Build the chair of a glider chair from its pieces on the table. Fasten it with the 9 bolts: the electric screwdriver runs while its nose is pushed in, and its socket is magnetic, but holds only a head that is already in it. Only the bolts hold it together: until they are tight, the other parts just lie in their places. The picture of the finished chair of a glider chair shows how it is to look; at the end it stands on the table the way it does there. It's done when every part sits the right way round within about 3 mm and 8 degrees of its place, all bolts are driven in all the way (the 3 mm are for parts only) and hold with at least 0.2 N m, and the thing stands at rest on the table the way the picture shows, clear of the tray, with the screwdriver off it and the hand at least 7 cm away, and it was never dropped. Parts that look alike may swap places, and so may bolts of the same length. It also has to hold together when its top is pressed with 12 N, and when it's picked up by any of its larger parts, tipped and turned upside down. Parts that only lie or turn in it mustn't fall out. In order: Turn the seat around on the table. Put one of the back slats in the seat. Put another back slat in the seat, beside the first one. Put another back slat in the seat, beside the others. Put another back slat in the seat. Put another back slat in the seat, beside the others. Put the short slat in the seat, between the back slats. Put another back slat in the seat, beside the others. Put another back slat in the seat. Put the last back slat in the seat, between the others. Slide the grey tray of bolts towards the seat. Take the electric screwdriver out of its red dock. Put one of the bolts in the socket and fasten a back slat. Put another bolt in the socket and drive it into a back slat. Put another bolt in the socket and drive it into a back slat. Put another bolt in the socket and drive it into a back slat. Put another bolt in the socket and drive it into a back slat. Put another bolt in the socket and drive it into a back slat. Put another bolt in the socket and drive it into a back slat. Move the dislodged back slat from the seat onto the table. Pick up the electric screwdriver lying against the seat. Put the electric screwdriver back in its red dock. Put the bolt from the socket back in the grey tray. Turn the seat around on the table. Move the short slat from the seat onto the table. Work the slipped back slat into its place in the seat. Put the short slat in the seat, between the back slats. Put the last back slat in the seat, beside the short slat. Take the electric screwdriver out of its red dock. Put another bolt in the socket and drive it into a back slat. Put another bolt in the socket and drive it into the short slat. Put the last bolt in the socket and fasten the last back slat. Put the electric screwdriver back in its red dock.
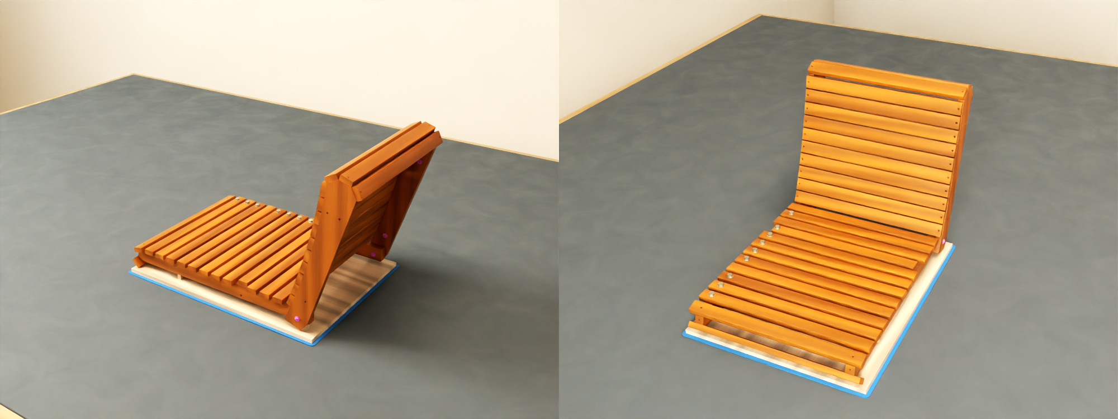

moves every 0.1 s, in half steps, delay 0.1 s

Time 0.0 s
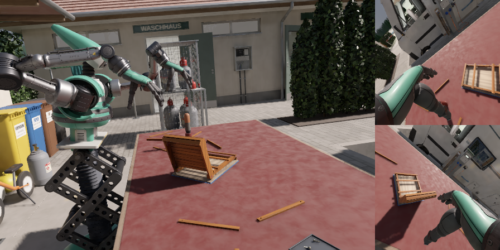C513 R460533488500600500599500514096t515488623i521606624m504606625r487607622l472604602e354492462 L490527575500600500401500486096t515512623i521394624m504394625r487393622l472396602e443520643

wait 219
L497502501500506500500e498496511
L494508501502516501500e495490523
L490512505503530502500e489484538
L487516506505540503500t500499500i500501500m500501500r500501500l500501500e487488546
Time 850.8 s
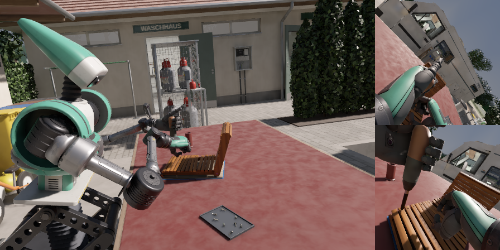C513 R489602536519589540584464540000t518536606i518558608m506543574r490540566l479539559e462586422 L483564544540492408408503460000t567405579i522451582m505454581r489459578l471453578e360590569

L498500499
hold
L498504499
L500504500
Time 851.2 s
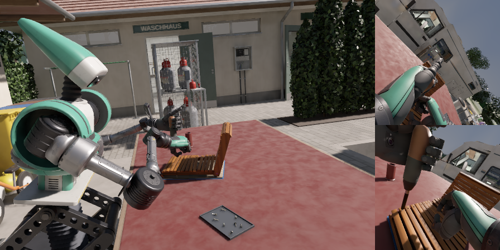C513 R489602536519589540584464540000t518536606i518558608m506543574r490540566l479539559e462586422 L483564544537492407407503463000t567405579i522451582m505454581r489459578l471453578e361590569

L500504500
L500504500
hold
hold
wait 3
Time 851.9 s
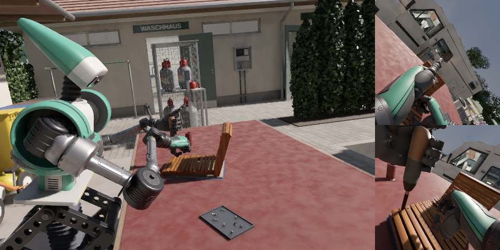C513 R489602536519589540584464540000t518536606i518558608m506543574r490540566l479539559e462586422 L483564543537493407407503463000t567405579i522451582m505454581r489459578l471453578e361590569

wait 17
L499498502
L499492502
L502492501500498500500
L502494501500496500500
L502498501500496500500
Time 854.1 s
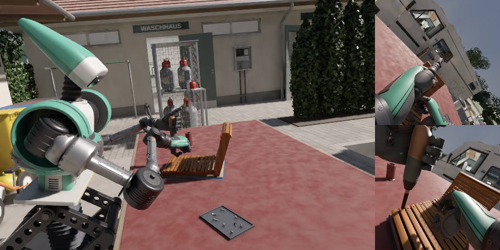C513 R489602536519589540584464540000t518536606i518558608m506543574r490540566l479539559e462586422 L483564544538492408407503462000t567405579i522451582m505454581r489459578l471453578e361590569

L500500500
L500502500502498501500
L500504500
L500504500
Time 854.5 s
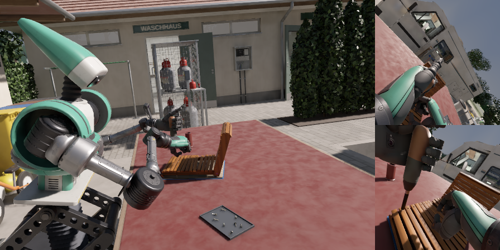C513 R489602536519589540584464540000t518536606i518558608m506543574r490540566l479539559e462586422 L484564544539492408408502460000t567405579i522451582m505454581r489459578l471453578e361590569

hold
L500504500
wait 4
Ll500501498
hold
hold
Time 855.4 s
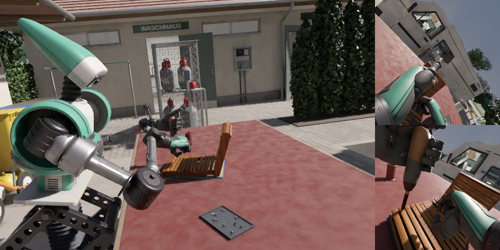C513 R489602536519589540584464540000t518536606i518558608m506543574r490540566l479539559e462586422 L484564544539493408408503460000t567405579i522451582m505454581r489459578l471453578e361590569

hold
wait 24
R502500494
R507500478499498502500 L500502500498500499500
R515502459498496503500e510492456
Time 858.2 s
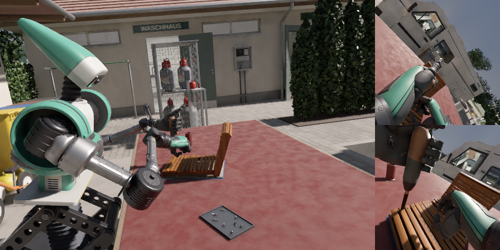C513 R489602535519589540584464540000t518536606i518558608m506543574r490540566l479539559e462586422 L484564544539492408408503460000t567405579i522451582m505454581r489459578l471453578e361590569

R521504439497492505500 L500504500498500499500
R523504422496488507500 L499508502
R528506406495486508500 L499510502497500501500e498506492
R530506395495486508500 L500510500
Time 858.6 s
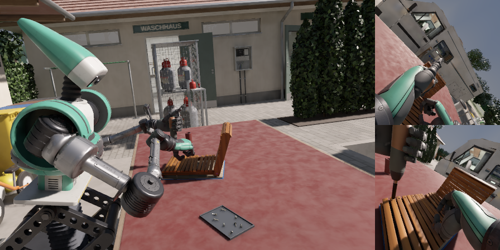C513 R493603522513591539583468546000t518536606i518558608m506543574r490540566l479539559e464584410 L483565544539492408408503460000t568405579i522451582m505454581r489459578l471453578e361591568

R533508390493486510500e495460387 Lm500501496
R532508389493486510500 L502508501
R533508390493484510500
R532508392495484508500
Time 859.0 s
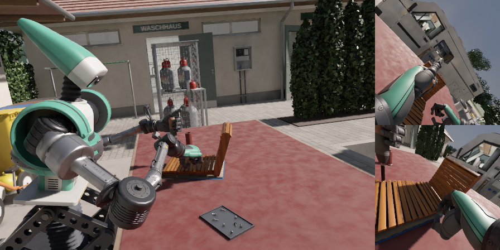C513 R498604500504593536580475555000t518536606i518558608m506543574r490540566l479539559e462577388 L484565544539492408408503460000t568405579i522451582m505455581r489459578l471453578e361591568

R532508392495484508500
R532510392492486509500e471440424
R535508392492486509500
R535506392493484510500
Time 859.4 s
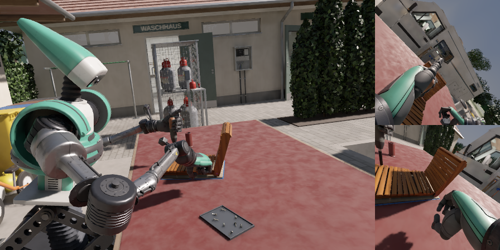C513 R504606478496595532574482564000t518536606i518558608m506543574r490540566l479539559e456567370 L484565544539492408408503460000t568405579i522451582m505455581r489459578l471453578e361591568

R535508392493484510500 L499508502
R534506393493484510500
R532506392493484510500
R530506395493486510500 L502506501496500499500
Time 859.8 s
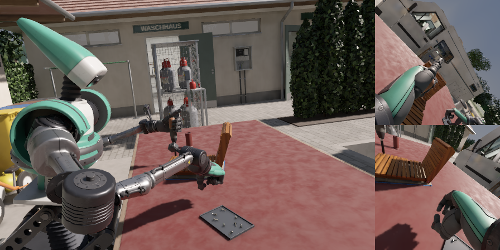C513 R511607456487595527568489572000t518536606i518558608m506543574r490540566l479539559e450559360 L483566544539492408408503460000t568405579i522451582m505455581r489459578l471453578e361591567

R530508400495486508500
R527508408495486508500
R525510418496488507500 L500508500
R520512429494490506500
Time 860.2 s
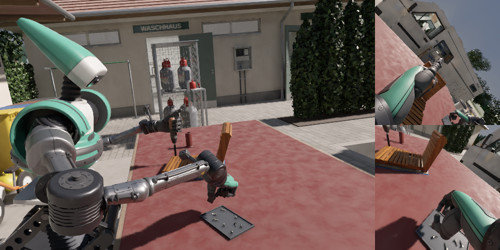C513 R516609436479595522561496579000t518536606i518558608m506543574r490540566l479539559e446557356 L483566544539492408408503460000t568405579i522451582m505455581r489459578l471453578e361591567

R516516443495490504500
R513518458495492504500
R507524478
R503524492e503500502
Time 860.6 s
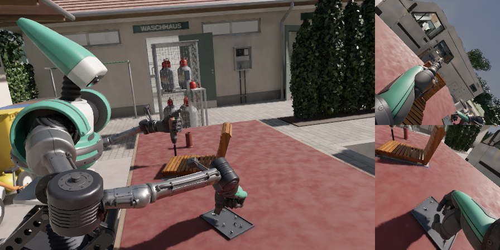C513 R519612425475595518557500582000t518536606i518558608m506543574r490540566l479539559e446557356 L483566544539492408408503460000t568405579i522451582m505455581r489459578l471453578e361591567

R500516500
hold
hold
hold
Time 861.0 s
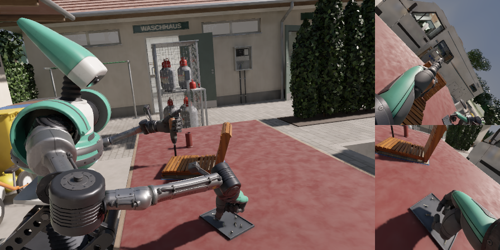C513 R519615425475595518557500582000t518536606i518558608m506543574r490540566l479539559e446557357 L483566544539492408408503460000t568405579i522451582m505455581r489459578l471453578e361591567

hold
hold
hold
hold
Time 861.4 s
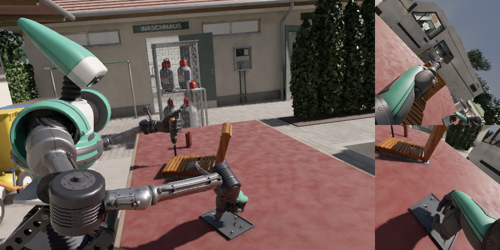C513 R519615425475595517557500582000t518536606i518558608m506543574r490540566l479539559e446557357 L483566544539492408408503460000t568405579i522451582m505455581r489459578l471453578e361591567

hold
hold
hold
hold
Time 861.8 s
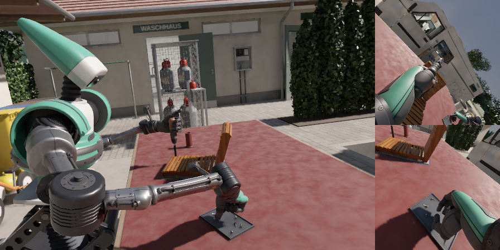C513 R519615425475595517557500582000t518536606i518558608m506543574r490540566l479539559e446557357 L483566544539492408408503460000t568405579i522451582m505455581r489459578l471453578e361591567

hold
hold
hold
hold
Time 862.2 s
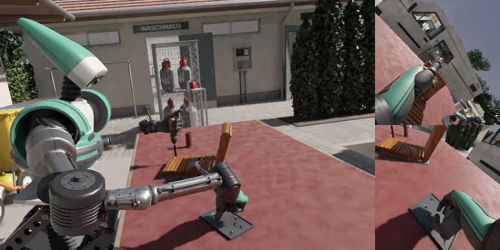C513 R519615425475595517557500582000t518536606i518558608m506543574r490540566l479539559e446557357 L483566544539492408408503460000t568405579i522451582m505455581r489459578l471453578e361591567

L500506500i500501496r500501496
hold
hold
hold
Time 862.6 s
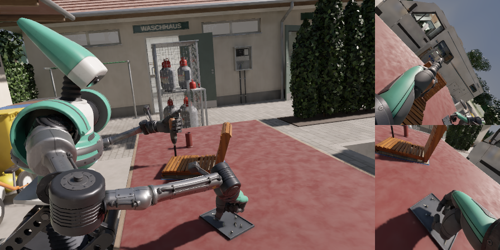C513 R519615425475595517557500582000t518536606i518558608m506543574r490540566l479539559e446557357 L483566544539492408408503460000t568406579i522451582m505455581r489459578l471453577e361591567

hold
hold
hold
hold
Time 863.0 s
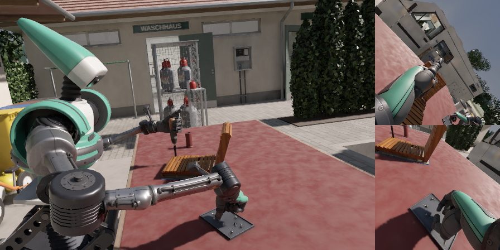C513 R519615425475595517557500582000t518536606i518558608m506543574r490540566l479539559e446557357 L483566544539492408408503460000t568406579i522451582m505455581r489459578l471453577e361591567

hold
hold
hold
hold
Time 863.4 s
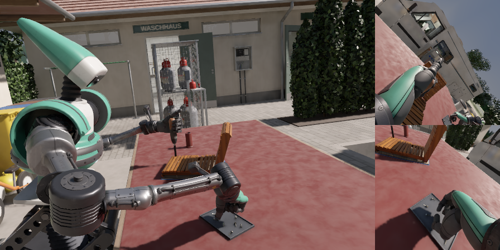C513 R519615425475595517557500582000t518536606i518558608m506543574r490540566l479539559e446557357 L483566544539492408408503460000t568406579i522451582m505455581r489459578l471453577e361591567

hold
hold
hold
hold
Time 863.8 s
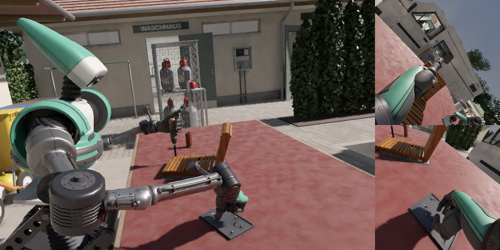C513 R519615425475595517557500582000t518536606i518558608m506543574r490540566l479539559e446557357 L483566544539492408408503460000t568406579i522451582m505455581r489459578l471453577e361591567

hold
hold
hold
hold
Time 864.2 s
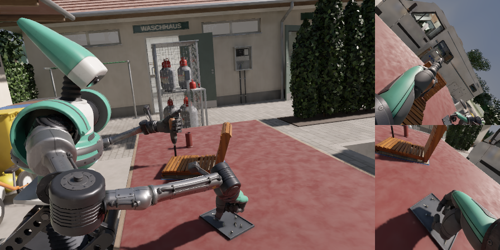C513 R519615425475595517557500582000t518536606i518558608m506543574r490540566l479539559e446557357 L483566544539492408408503460000t568406579i522451582m505455581r489459578l471453577e361591567

hold
hold
hold
hold
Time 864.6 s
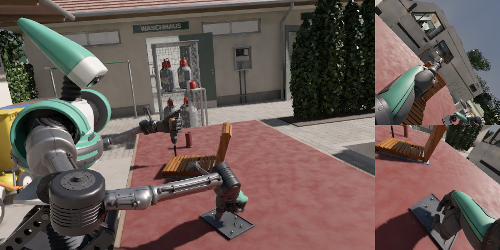C513 R519615425475595517557500582000t518536606i518558608m506543574r490540566l479539559e446557357 L483566544539492408408503460000t568406579i522451582m505455581r489459578l471453577e361591567

hold
hold
hold
hold
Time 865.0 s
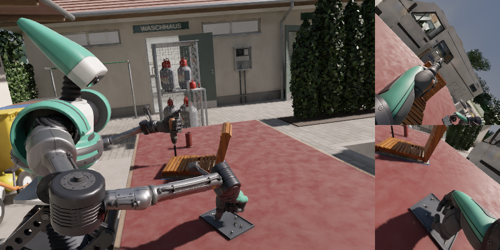C513 R519615425475595517557500582000t518536606i518558608m506543574r490540566l479539559e446557357 L483566544539492408408503460000t568406579i522451582m505455581r489459578l471453577e361591567

hold
hold
hold
hold
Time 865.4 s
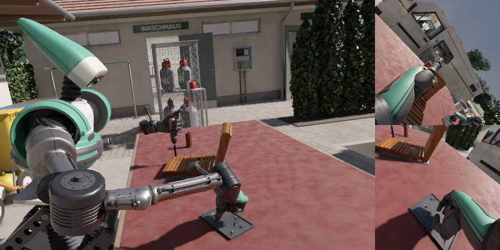C513 R519615425475595517557500582000t518536606i518558608m506543574r490540566l479539559e446557357 L483566544539492408408503460000t568406579i522451582m505455581r489459578l471453577e361591567

hold
hold
hold
hold
